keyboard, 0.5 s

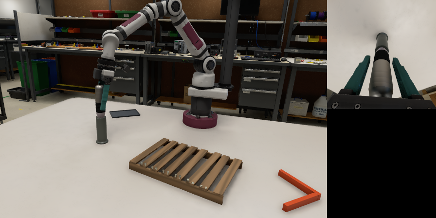R -232 274 870, -17 98 -10, 50 0 -86, 52. Camera 428, 1 31 95, 100 -3 0

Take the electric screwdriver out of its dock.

> a1 r6 s1 z8
